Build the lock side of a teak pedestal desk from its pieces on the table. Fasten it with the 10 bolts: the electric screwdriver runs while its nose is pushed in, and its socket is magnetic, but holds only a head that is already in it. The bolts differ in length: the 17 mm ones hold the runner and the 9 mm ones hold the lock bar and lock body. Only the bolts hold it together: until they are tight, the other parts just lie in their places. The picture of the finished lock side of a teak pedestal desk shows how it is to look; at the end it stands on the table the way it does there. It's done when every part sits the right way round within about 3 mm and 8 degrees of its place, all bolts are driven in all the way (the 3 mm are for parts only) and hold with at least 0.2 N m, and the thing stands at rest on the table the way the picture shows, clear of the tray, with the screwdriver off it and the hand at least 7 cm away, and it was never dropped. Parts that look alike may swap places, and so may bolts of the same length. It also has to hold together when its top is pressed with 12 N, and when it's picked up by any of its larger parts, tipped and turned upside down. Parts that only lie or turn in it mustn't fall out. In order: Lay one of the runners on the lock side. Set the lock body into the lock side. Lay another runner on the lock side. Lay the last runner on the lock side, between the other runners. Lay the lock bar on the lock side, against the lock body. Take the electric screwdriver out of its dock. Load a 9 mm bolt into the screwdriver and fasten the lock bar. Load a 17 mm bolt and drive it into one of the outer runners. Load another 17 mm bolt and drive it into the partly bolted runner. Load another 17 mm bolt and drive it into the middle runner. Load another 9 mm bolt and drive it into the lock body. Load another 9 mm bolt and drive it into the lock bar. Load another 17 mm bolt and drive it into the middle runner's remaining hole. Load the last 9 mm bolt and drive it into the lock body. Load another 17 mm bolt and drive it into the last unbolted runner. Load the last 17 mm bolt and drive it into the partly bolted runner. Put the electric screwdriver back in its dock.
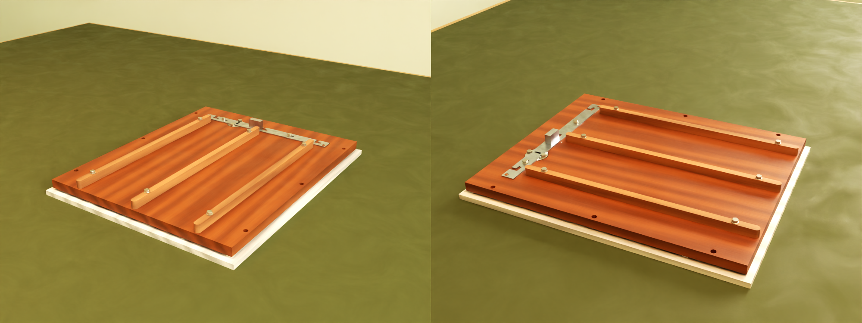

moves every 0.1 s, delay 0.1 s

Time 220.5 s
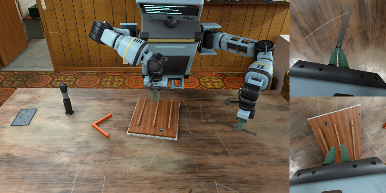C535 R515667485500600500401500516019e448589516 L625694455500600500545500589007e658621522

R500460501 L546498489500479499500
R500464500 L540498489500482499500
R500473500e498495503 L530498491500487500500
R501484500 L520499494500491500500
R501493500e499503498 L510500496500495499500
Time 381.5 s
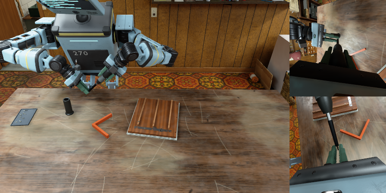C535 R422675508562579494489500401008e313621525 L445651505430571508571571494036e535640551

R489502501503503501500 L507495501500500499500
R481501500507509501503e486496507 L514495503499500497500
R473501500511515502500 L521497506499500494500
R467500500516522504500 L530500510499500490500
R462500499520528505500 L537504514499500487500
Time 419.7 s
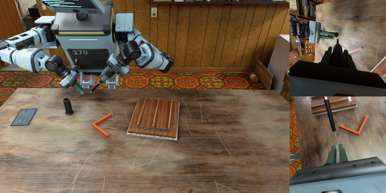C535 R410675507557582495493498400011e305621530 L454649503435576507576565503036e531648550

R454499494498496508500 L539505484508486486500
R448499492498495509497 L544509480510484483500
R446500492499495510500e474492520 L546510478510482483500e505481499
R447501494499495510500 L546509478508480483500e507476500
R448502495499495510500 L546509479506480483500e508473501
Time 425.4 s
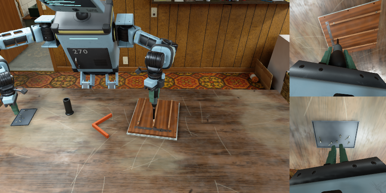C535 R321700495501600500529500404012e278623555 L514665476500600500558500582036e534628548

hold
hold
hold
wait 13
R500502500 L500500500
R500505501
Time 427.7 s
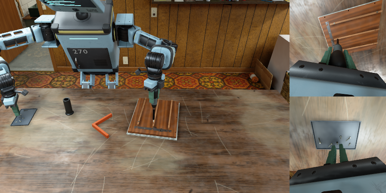C535 R321704495501600500529500404012e278624554 L513666476500600500558500582036e534629548

R500505500
R500506500 L500500501
R500506501 L500501501
R500505501500499500500 L500501500
R500505500 L500501500
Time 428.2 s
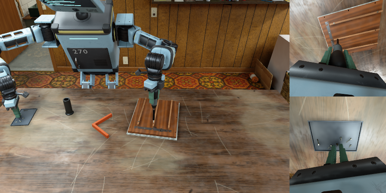C535 R321707495501600500529500404012e278626554 L513667476500600500558500582036e534629548

R500506500 L500502500
R500505501 L500501499
R500503501
R500502500 L500499499
L501500501
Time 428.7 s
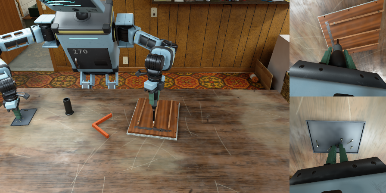C535 R321709495501600500530500405012e279627553 L513668476500600500558500582036e534630548

R500501500 L500500501
L499500501
L498500500
hold
hold
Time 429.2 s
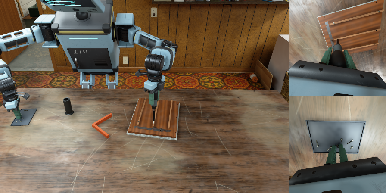C535 R321709495500600500530500405011e279627553 L513668476500600500558500582036e534630548

L500501500
L500502500
L501503500
L500502499
L500501499
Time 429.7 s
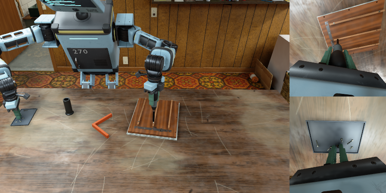C535 R321709495500600500530500405011e279627553 L514670476500600500558500582036e534630548

hold
L500500500
hold
L501499501
L500499502
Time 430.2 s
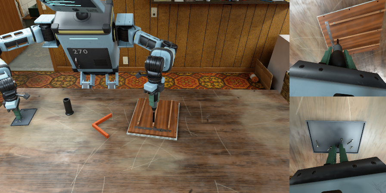C535 R321709495500600500530500405011e279627553 L514670476500600500558500582036e534630548

hold
L498500500
hold
L499499499
L500499498
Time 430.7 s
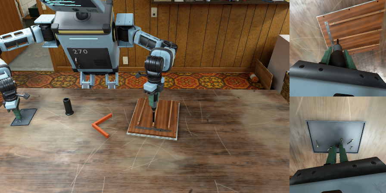C535 R321709495500600500530500405011e279627553 L513670476501600500558500582036e534631548

hold
L501500500
L500500501
hold
hold
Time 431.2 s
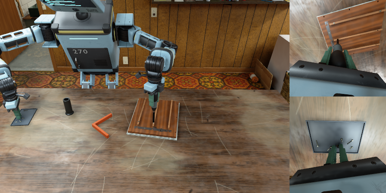C535 R321709495501600500530500405011e279627553 L513670476500600500558500582036e534631548

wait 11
R500501500500500500489
hold
hold
hold
hold
hold
hold
hold
hold
hold
L500501500
L500504499
L500505500
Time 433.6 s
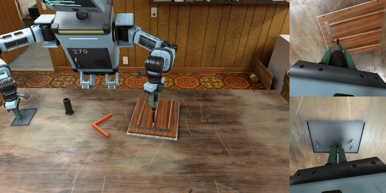C535 R321709495501600500530500405006e279627553 L513670476500600500558500582036e534631548

L501506500
L501505501
L500505501
L499506501
L499506500
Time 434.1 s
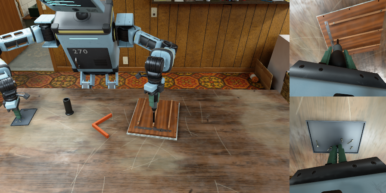C535 R321709495501600500530500405006e279627553 L513671476501600499558500582036e535631549

L499506499
L499506499
L500507499
L501507500
hold
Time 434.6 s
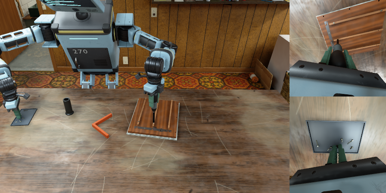C535 R321709495501600500530500405006e279627553 L513672476501600500558500582036e534631548

L500507501
hold
L499507500
hold
L499507499
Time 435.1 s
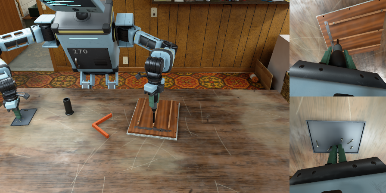C535 R321709495501600500530500405006e279627553 L513672476501600499558500582036e535631549

L500507499
L500507500
hold
L500507500
hold
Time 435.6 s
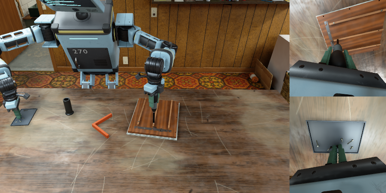C535 R321709495501600500530500405006e279627553 L513672476501600499558500582036e535631549

hold
L500507500
L500508500
hold
hold
